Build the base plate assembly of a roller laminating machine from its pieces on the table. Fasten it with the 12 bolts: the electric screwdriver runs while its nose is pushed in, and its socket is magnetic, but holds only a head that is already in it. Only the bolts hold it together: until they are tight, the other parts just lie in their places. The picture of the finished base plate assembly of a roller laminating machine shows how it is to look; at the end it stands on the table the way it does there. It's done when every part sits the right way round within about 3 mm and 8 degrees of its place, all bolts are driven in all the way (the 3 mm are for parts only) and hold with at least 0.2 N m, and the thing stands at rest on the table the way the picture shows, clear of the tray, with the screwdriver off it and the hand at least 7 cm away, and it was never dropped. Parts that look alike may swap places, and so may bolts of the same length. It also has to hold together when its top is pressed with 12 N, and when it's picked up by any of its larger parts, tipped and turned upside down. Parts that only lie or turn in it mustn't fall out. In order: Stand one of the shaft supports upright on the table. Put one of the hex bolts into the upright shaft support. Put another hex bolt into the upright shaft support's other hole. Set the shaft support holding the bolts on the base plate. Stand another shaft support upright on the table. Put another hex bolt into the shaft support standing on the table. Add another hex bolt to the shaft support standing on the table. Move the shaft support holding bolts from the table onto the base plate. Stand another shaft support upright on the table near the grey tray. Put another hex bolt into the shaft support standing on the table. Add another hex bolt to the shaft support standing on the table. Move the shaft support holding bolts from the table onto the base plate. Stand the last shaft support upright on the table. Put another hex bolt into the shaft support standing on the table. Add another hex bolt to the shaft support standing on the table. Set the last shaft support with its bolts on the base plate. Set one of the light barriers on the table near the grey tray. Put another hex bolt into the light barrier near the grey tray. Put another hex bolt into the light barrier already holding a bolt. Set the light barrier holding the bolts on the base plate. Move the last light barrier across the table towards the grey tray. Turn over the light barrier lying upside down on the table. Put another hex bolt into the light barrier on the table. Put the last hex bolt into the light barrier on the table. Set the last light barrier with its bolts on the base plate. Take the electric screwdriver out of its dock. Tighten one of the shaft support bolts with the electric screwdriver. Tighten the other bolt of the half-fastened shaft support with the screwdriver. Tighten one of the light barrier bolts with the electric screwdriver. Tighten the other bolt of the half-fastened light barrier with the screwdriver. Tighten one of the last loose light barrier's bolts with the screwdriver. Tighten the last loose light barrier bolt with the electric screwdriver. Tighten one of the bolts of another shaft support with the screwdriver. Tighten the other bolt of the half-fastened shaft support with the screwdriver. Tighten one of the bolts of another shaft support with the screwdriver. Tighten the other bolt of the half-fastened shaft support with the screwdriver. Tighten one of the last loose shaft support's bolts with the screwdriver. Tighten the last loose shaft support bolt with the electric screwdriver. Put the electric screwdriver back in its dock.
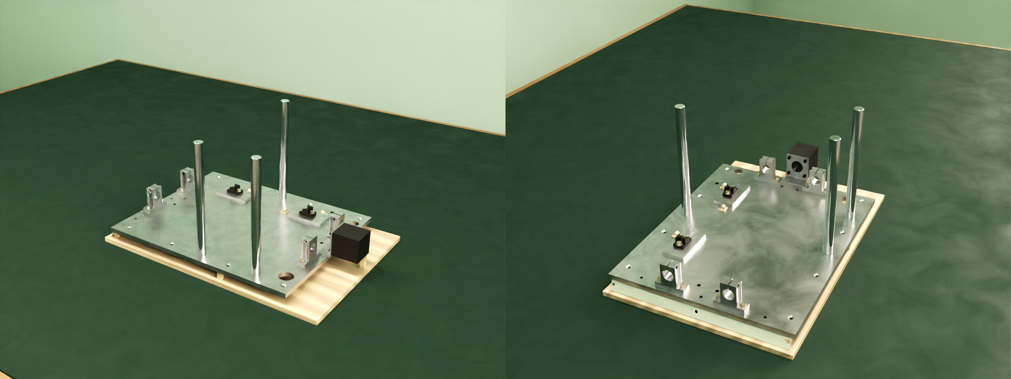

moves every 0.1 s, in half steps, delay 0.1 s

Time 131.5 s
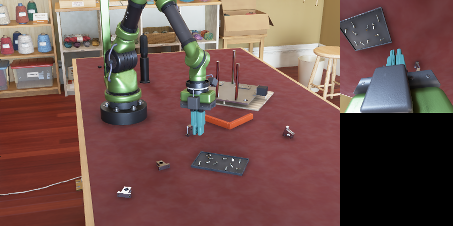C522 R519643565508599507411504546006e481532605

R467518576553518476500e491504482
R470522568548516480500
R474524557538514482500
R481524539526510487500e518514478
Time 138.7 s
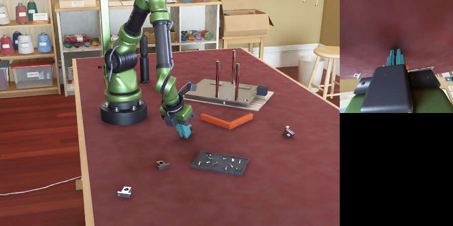C522 R513654583527588539419499559006e489537599

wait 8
R500502500
R500504500500500500506
R501504498
hold
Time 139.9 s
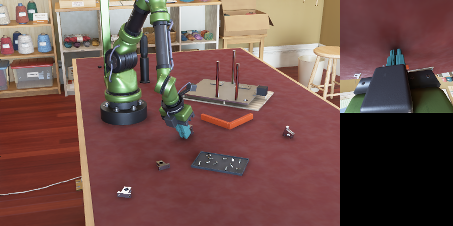C522 R513655582528588539419499559007e489537599

hold
hold
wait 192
R499498502
R499494502
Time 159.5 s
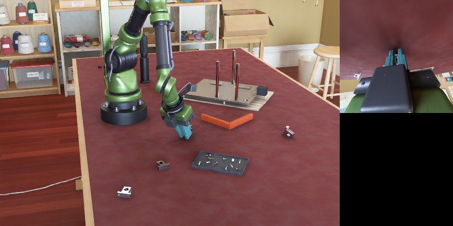C522 R513654582528588539419499559012e489537599

R498486499
R495476496500500500503
R495464493497498500500
R494452492493498499500
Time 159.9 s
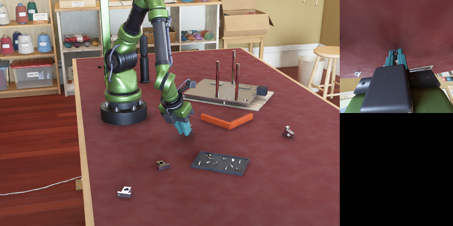C522 R513648581527589538419500558015e486535602

R490438490484498500500
R487428487475496503496
R488424483465492505500
R491424477455490507500
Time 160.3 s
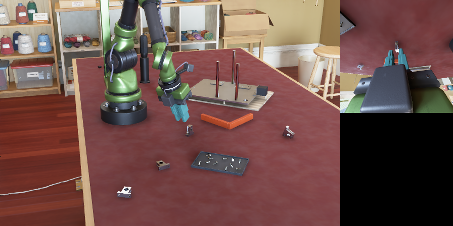C522 R510635579525594523417509555015e472527616

R497430466448490510506
R504440457445492514500
R516458443442494517500
R527474432444494519500
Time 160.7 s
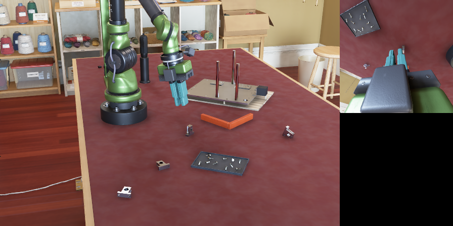C522 R512621568514597479411522541011e458525627

R536492424450494521500
R543506419455496523500
R546524419463496524500
R547536420468496523500
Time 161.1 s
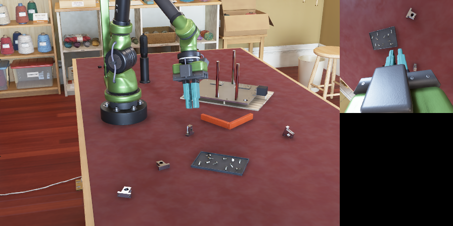C522 R522624551500587451407518531011e472526621

R549542424474496523500
R549546427477498522500
R547554430481498520500
R544560433485498519500
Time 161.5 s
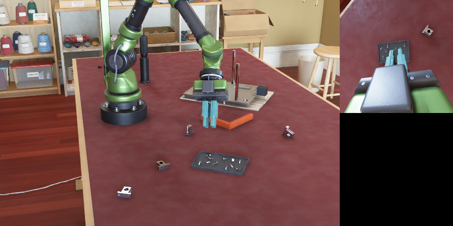C522 R531632538490579439404509527011e496536614

R537560442487498516500
R529556452489498514500
R522546464494498511500
R515536476496498507500
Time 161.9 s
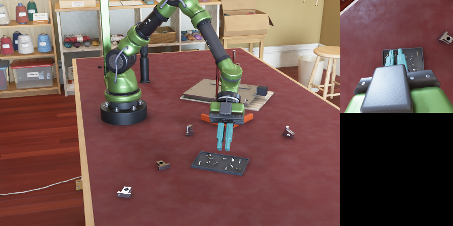C522 R539644527484573434403501525011e511549609

R506524487
R501514493499500502500
hold
hold
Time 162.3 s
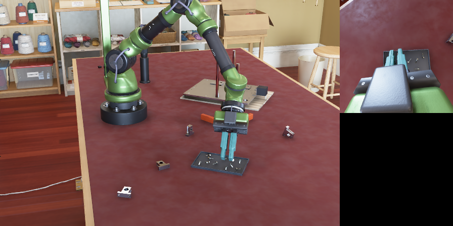C522 R540647525483572433403500525011e514552607

hold
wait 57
R500502500497500500500
R500506500494500501500
R500510500490500502500
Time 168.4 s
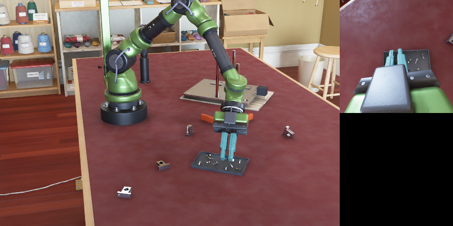C522 R539648525482570431403500525011e515553608

R498514499486498504500e525522517
R498516499483498505500
R500514500486500504500
R502512501492500501500
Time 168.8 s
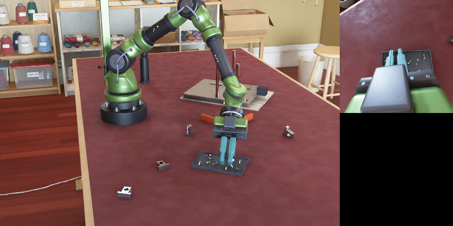C522 R539651525481563425403499524011e520558612

R500510500497500500500
R497510500
R498506499
R500504500
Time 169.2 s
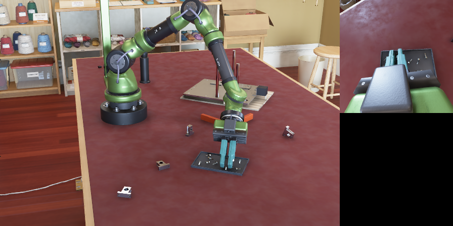C522 R539653525481562424403500524011e522560613

hold
R500502500500500500497
hold
hold
hold
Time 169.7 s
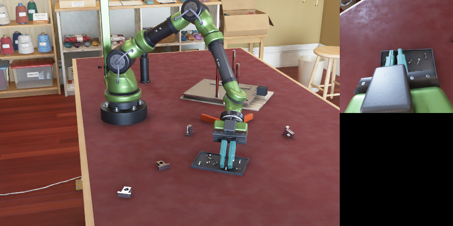C522 R539653525481562424403500524007e522560613

R499502502500500500497
hold
R500502500
hold
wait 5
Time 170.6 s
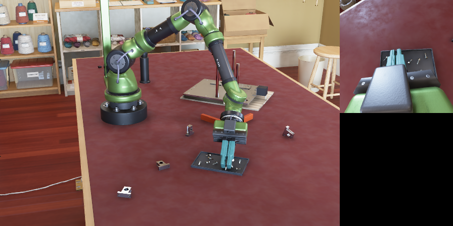C522 R539653525481561423403500524006e522560613

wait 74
R500500500
R500498500
R500490500
R500482503502498501500
R501474508503494505500
R502466520507490513500
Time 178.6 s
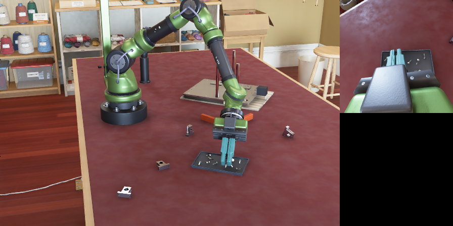C522 R539649526481562424402498522006e520557614

R503462534512482520500
R502462548517474530500
R501466555522468536500
R501472562524464540500
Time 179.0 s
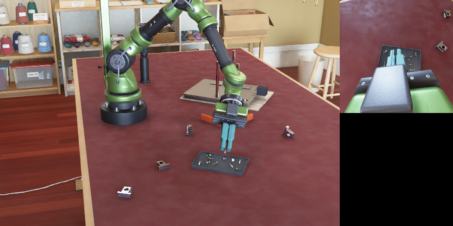C522 R540641535482567428403476503006e512548616

R498478563524460540500
R498482563525458539500
R496486562525458539500
R496488562525456539500
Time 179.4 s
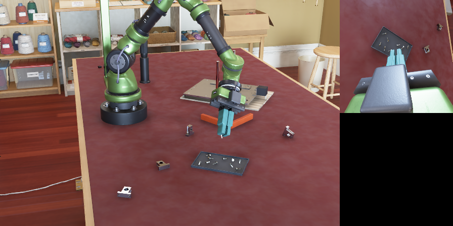C522 R539637549482574435418453469006e504540618

R496490562525456539500
R496494559524456537500
R496496556524454537500
R493498556523452535500
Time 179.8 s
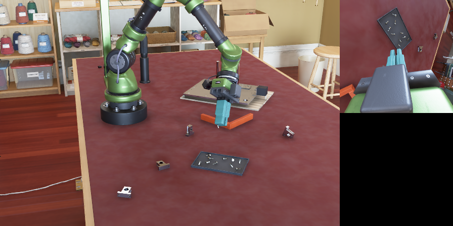C522 R538635563481580443454442433006e499536620

R490500554523452535500
R488504552523452535500
R485506550522452533500
R484508549522450533500
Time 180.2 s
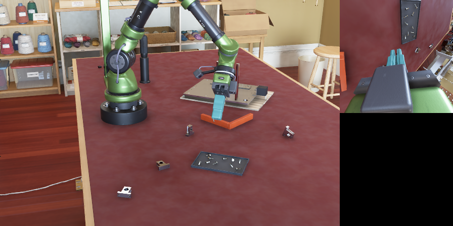C522 R535636574479584450496448415006e495534621

R483508546523450532500
R481510542522450530500
R479516542522450530500
R477520544522450530500
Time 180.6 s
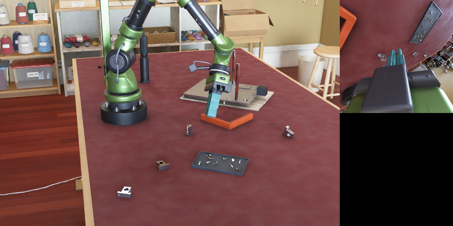C522 R532638582478586455533463413006e492533621

R474524541522450530500
R470528540522450530500e502502491
R471532536520452529500
R473532527517460524500
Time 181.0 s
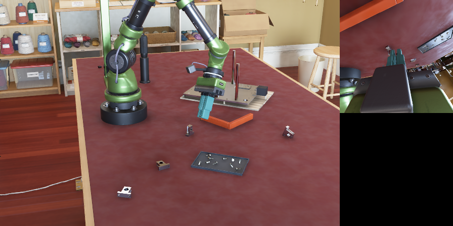C522 R526644591474588459569487428006e493533620

R476532519513470519500
R484528513510480513500
R492520506505488507500
R496512502
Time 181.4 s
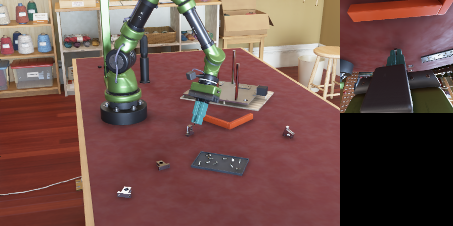C522 R522650594472588461581500441006e496535619

R500506500
hold
R500500500500500500500
R500500500
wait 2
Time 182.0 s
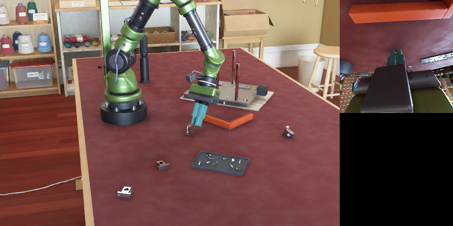C522 R522651594472588461581500441006e496535619

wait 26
R498500499
R495502496
R494504495500498500500
R494504492
R494504492500498500500
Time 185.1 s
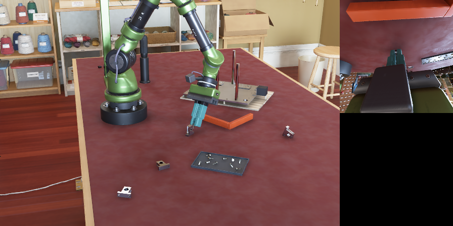C522 R521651593472588461581500442006e496535619

R494506495
R495506496
R498506499
hold
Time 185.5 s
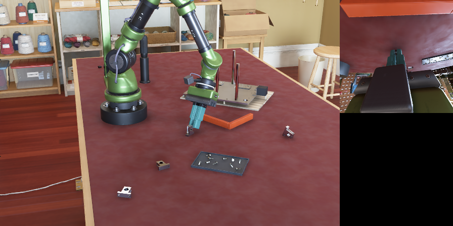C522 R520653592472588461582500442006e497535618

R500504503
hold
R499502502
R498502499
